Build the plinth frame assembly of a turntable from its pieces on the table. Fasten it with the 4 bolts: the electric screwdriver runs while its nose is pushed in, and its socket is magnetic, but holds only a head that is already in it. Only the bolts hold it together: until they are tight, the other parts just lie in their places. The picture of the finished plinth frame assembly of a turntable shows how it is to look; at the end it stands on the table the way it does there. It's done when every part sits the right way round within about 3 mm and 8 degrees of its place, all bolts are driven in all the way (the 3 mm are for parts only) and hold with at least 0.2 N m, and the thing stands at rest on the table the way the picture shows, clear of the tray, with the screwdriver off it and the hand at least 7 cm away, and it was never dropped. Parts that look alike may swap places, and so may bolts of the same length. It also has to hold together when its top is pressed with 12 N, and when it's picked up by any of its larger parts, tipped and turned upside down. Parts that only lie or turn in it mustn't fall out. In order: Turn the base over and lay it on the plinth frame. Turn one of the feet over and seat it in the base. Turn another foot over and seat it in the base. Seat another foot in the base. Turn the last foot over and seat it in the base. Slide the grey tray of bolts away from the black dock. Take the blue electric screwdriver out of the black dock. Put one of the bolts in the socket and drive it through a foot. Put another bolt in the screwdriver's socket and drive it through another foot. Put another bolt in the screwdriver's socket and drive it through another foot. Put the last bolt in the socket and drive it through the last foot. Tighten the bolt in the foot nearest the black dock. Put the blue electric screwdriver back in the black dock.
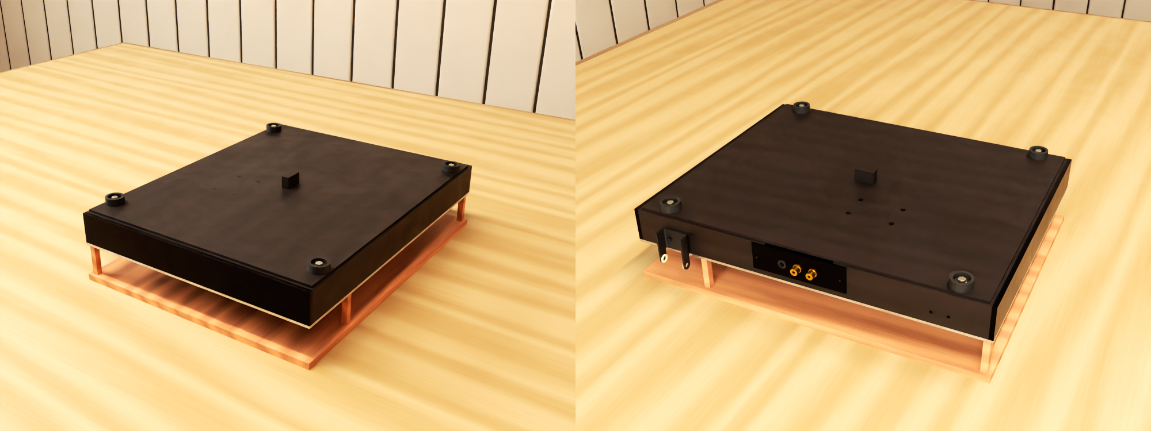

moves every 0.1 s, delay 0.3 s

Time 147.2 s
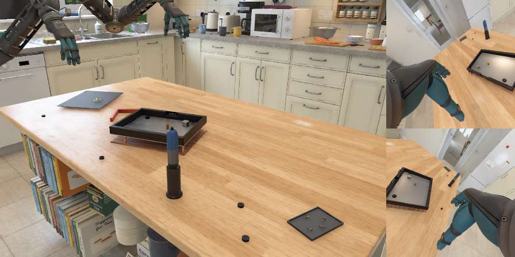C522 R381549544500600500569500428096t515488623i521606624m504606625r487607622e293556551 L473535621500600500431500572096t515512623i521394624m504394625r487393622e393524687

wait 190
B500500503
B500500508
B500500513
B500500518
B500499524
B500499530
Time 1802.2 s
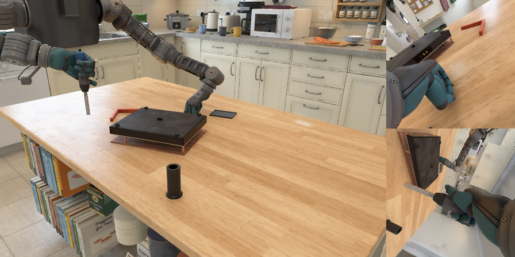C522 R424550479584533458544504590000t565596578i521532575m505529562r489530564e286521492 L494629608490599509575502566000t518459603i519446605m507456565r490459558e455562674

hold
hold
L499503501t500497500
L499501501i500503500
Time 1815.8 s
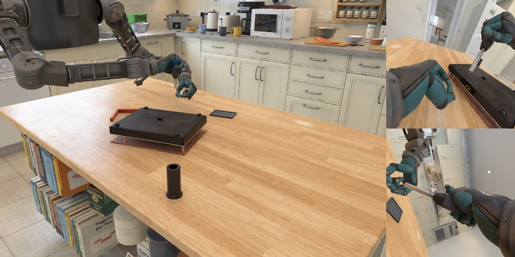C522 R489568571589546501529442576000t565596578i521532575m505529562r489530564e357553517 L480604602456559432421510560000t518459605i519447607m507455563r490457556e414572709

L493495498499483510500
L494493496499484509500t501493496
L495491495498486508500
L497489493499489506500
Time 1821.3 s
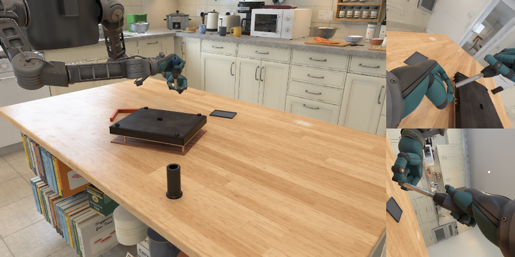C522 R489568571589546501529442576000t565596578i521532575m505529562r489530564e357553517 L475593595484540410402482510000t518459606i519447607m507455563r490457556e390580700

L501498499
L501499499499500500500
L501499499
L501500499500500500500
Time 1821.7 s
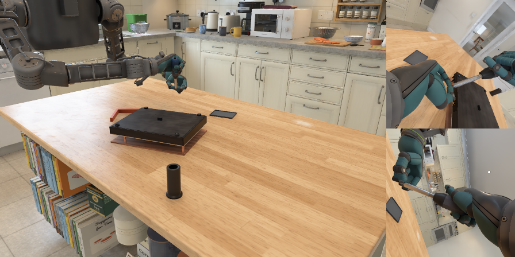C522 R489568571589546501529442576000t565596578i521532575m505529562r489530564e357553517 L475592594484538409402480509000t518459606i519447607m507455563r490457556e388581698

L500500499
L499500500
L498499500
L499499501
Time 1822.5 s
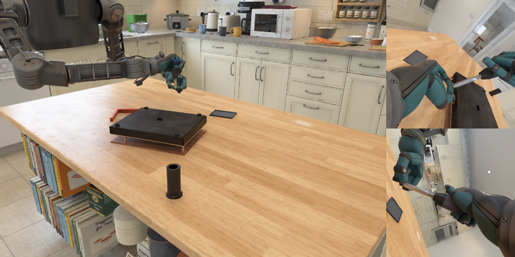C522 R489568571589546501529442576000t565596578i521532575m505529562r489530564e357553517 L474592594484538409402480509000t518459606i519446607m507455563r490457556e388581698

hold
L500501498
hold
L499500499
L499499499
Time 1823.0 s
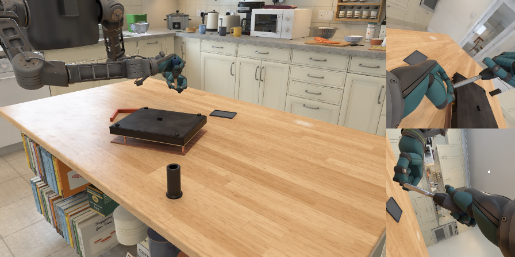C522 R489568571589546501529442576000t565596578i521532575m505529562r489530564e357553517 L475592594484538409402480509000t518459606i519447607m507455563r490457556e389581698

L500499499
hold
L501498498
L500497498
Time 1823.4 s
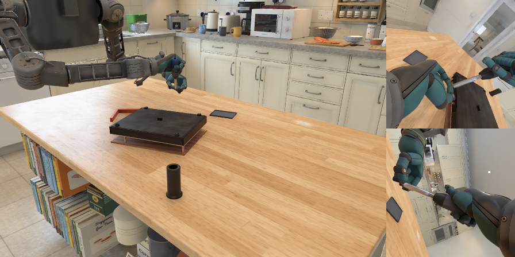C522 R489568571589546501529442576000t566596578i521532575m505529562r489530564e357553517 L475592594484538409402480509000t517459606i519446608m507455563r490457556e388581698

L500497497
L499497497
L499496496
L499495496
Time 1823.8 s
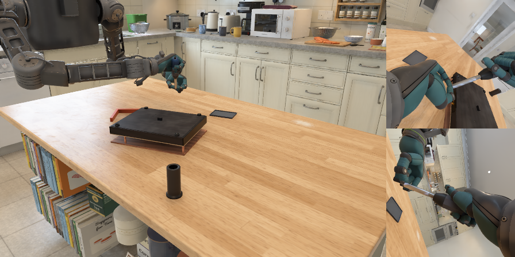C522 R489568571589546501529442576000t566596578i521532575m505529562r489530564e357553517 L475592594484538409402480509000t517459606i519446608m507455563r490457556e389581697

L500495495
L500494495
hold
L500496497
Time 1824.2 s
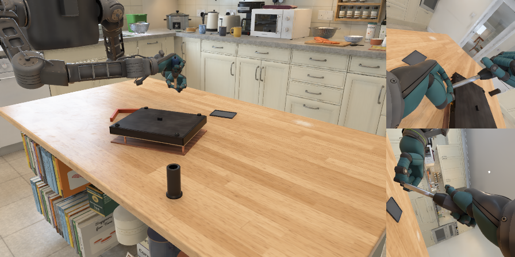C522 R489568571589546502529442576000t566596578i521532575m505529562r489530564e357552516 L474591593484538409402480509000t517459606i519446608m507455563r490457556e388582697

Lt502494496
hold
hold
hold
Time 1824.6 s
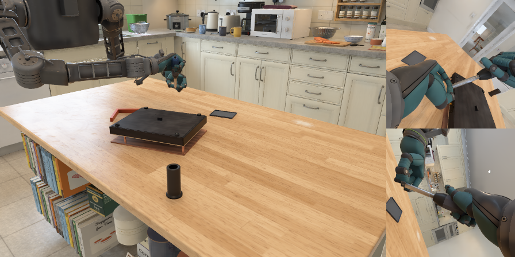C522 R489568571588547502529442576000t565596578i521532575m505529562r489530564e357552516 L474590592484538409402480509000t517459605i519446608m507455563r490457556e389582696

hold
hold
hold
hold
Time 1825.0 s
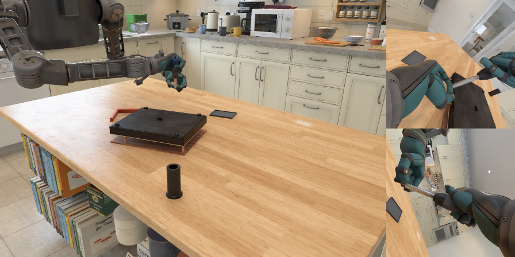C522 R489568571588547502529442576000t565596578i521532575m505529562r489530564e357552516 L474590592484538409402480509000t517459605i519446608m507455563r490457556e389582696

Lt502495497i501504498
L501498498t502496498
L500500500t502497498i500503499
L500501501i500502499m500500501r500500501
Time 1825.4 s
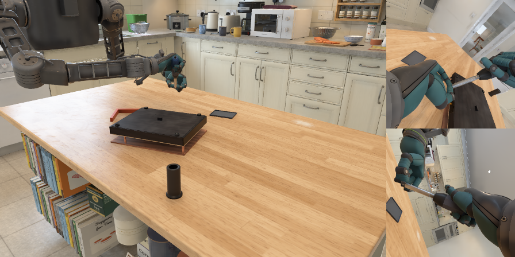C522 R489568571588547502529442576000t565596578i521532575m505529562r489530564e357552516 L474590592484538409402480509000t517459605i519446608m507455563r490457556e389582696

L500503502
L501504503t501498499m500500502r500501502
L501505504m500501502r500501502
L501506505m500501502
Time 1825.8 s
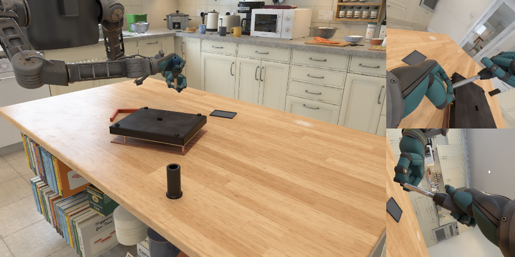C522 R489568571588547502529442576000t565596578i521532575m505529562r489530564e357552516 L474591593484538409402480509000t517459605i519446608m507455563r490457556e388582697

L500507506m500500502r500501501
L500508506r500501501
L500507505
L500504503t499499500m499500501r500500501
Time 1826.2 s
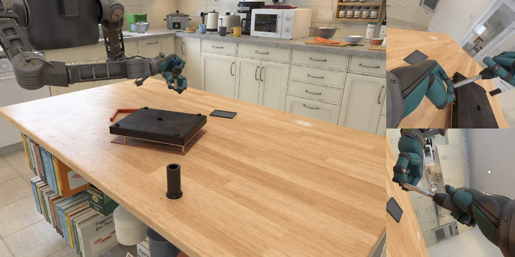C522 R489569572589546501529442576000t566596578i521532575m505529562r489530564e357553517 L475593595484538409402480509000t518459605i519446607m507456566r490458558e388581698

L500502502
L500500500
Lt500499500m500500501
hold
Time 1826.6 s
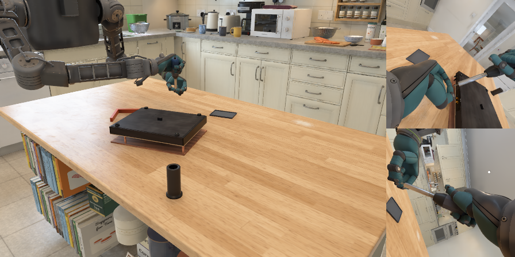C522 R489568571589546501529442576000t566596578i521532575m505529562r489530564e357553517 L475595596484538409402480509000t518459605i519447607m507456567r490459559e388580700

hold
hold
hold
hold
hold
hold
hold
Lr500500501
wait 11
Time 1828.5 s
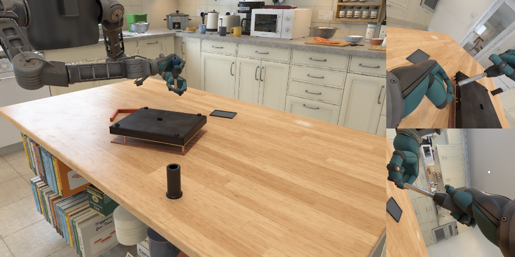C522 R489568571589546501529442576000t566596578i521532575m505529562r489530564e357553517 L474595596484538409402480509000t517458605i519447607m506456568r490459561e388580700

hold
hold
hold
hold
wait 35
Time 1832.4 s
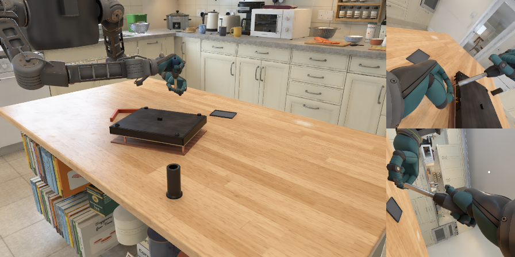C522 R489568571589546501529442576000t566596578i521532575m505529562r489530564e357553517 L474595596484538409402480509000t517458605i519447607m506456568r490459561e388580700

hold
hold
hold
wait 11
R499499500 L501499500
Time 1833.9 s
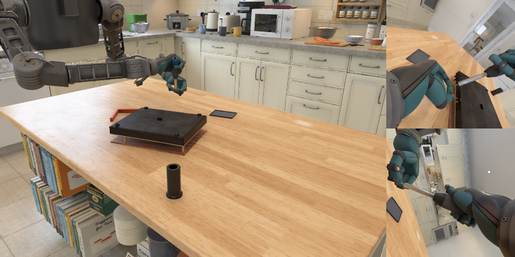C522 R489568571589546501529442576000t566596578i521532575m505529562r489530564e357553517 L474595596484538409402480509000t517458605i519447607m506456568r490459561e388580700

R496499497499498500500 L501496500
R492499493497496499500 L501492500
R486498488495494498500 L501488500502501499500t500501500i500499500m500500502r500500501
R481495485493491497500 L502485500505503497500t500506501i499495501r500501504
R476495480490488496500 L505485501509504495500t500512502i499490500m500500502r500501505
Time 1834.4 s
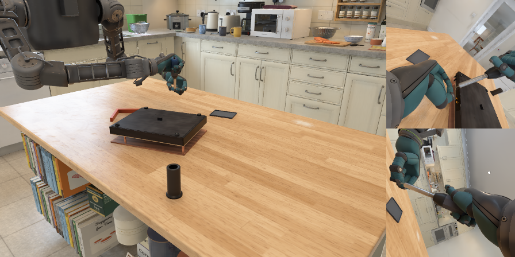C522 R488568571589546502528443577000t566596578i521532575m505529562r489530564e357553516 L475594597484538409402480509000t517458605i519447607m506456568r490459561e388580700

R473494476489487495500 L507487502512506494500t500508500i499493500m500500502
R470497476489486494500 L507489503514507493500t499514501i498486500m500500502
R469499478489485495500 L508491503516508492500t500506500i499494500m500500502
R468501479489485495500 L508493503516508492500t499515502i498485502m500500502
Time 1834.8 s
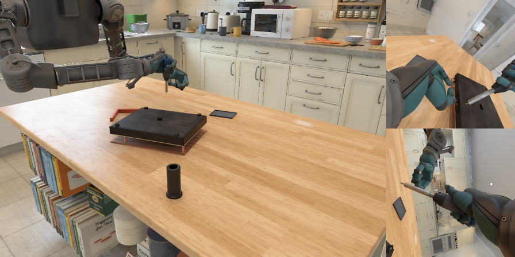C522 R480567564591541509514451586000t566596578i521532575m505529562r489530564e350554512 L476589597483547413402484511003t517466607i518440607m506456570r490460565e391580701

R468498479489486495500 L509494502516508492500t499506500i499495500m500500503
R466498479489486495500 L508494502517508492500t498511506i498486509
R464498478488486495500 L508494502517509491500t499504503i499494506
R464499477488486495500 L508493502517509491500t499509508i499489511
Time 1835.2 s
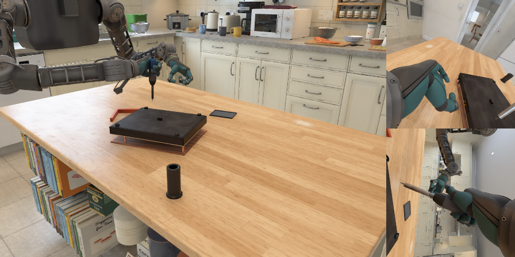C522 R468566557591537519495464593000t566596578i521532575m505529562r489530564e340554507 L478587599480564426402491518019t517477608i517429608m506456572r490460566e404578704

R464501477488486495500 L508493502516508492500t500508508
R463503477489485495500 L507493503516508492500t500516512i501483508
R463504479489486495500 L507494503517508492500t500510508i501497504
R467505482491488496500 L507495502517508491500t502513503i501493501
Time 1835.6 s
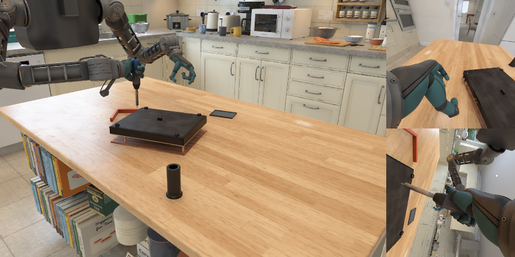C522 R452566547589533532472483594000t566596578i521532575m505529562r489530564e331551501 L482585601482584448405497530039t515489615i514414620m506456575r490460566e418573705

R474506486492490497500 L507495501516508491500t501510499i500491498
R484506490495493499500 L507494501516508492500t500509499i500489498
R491505495497496500500 L507494501516508492500t498506499
R497503498 L507495500515507493500
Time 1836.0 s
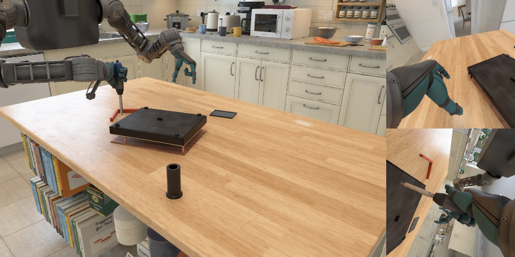C522 R438567540584532543455498589000t566596578i521532575m505529562r489530564e322548498 L485583602488595471408501540060t516505625i515403625m506456575r490460566e431567706

L506496500513506494500
L503497500509505496500
R500499500499500500500 L502499500505503497500
hold
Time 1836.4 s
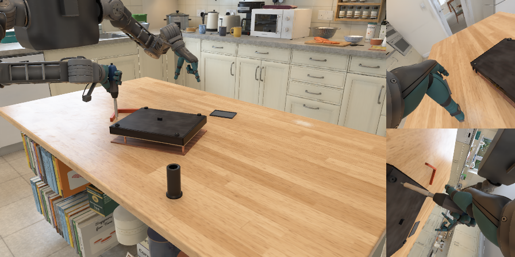C522 R434569538582533546451502587000t566596578i521532575m505529562r489530564e320547497 L488581604496600493413500549072t515513623i515394624m506456575r490460566e441561703

L500500500501500500500
hold
hold
hold
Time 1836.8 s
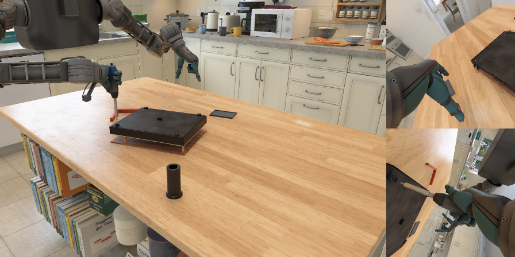C522 R434569538582533546451503587000t566596578i521532575m505529562r489530564e320547497 L489580604500600500415500553072t515513623i515394624m506456575r490460566e445559702

hold
hold
hold
hold
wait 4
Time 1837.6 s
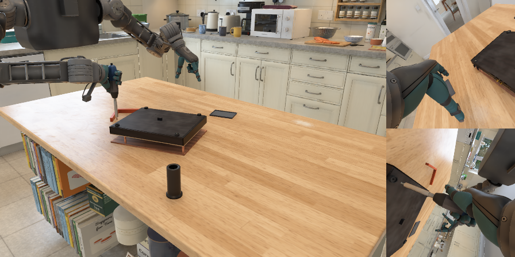C522 R434569538582533546451503587000t566596578i521532575m505529562r489530564e320547497 L489580604500600500415500553072t515513623i515394624m506456575r490460566e445559701

hold
hold
hold
hold
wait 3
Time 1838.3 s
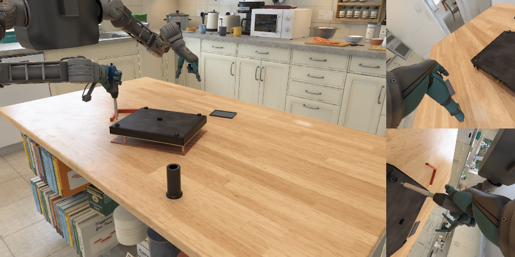C522 R434569538582533546451503587000t566596578i521532575m505529562r489530564e320547497 L489580604500600500415500553072t515513623i515394624m506456575r490460566e445559701

hold
hold
hold
hold
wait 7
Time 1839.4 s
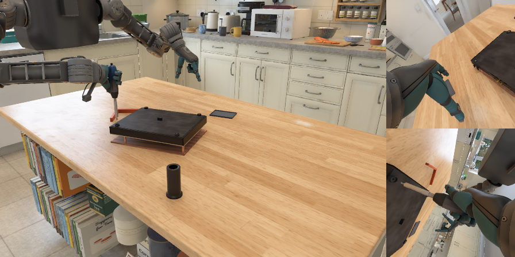C522 R434569538582533546451503587000t566596578i521532575m505529562r489530564e320547497 L489580604500600500415500553072t515513623i515394624m506456575r490460566e445559701

hold
hold
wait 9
R500500500
R499502500
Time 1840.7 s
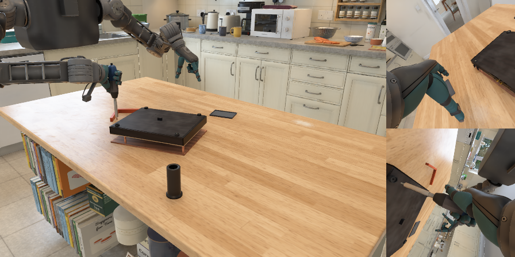C522 R434569538582533546451503587000t566596578i521532575m505529562r489530564e320547497 L489580604500600500415500553072t515513623i515394624m506456575r490460566e445559701

R499503500
R499504500
R500505500
R500506501
R500506501
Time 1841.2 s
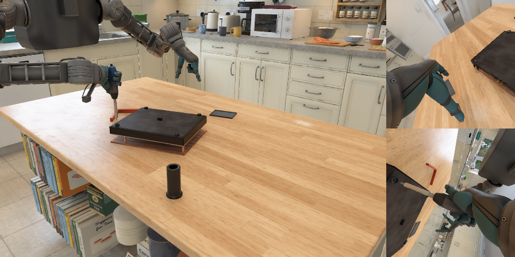C522 R434570538582533546451503587000t566596578i521532575m505529562r489530564e319547497 L489580604500600500415500553072t515513623i515394624m506456575r490460566e445559701

R499505500
R499504500
R499503500
R500503499
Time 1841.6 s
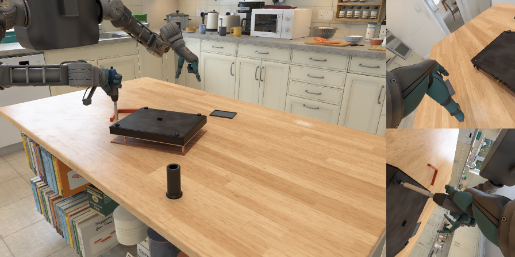C522 R434573538582533546451503587000t566596578i521532575m505529562r489530564e319548498 L489580604500600500415500553072t515513623i515394624m506456575r490460566e445559701

R500502499
R500502499
hold
R499502500
